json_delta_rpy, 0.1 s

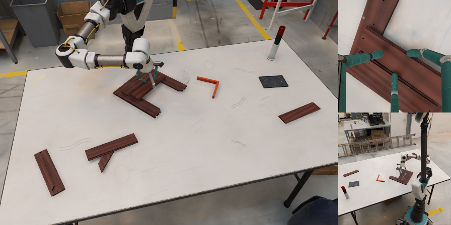R 457 -232 803, -12 26 -96, 14 -95 -28, 55, tips 0 -32 199, 30 17 200, -30 18 200. Base. Camera 1303 -908 1783, -47 46 -76, 69 73 1

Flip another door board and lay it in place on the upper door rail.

{"arm": {"grip": 0.23}}
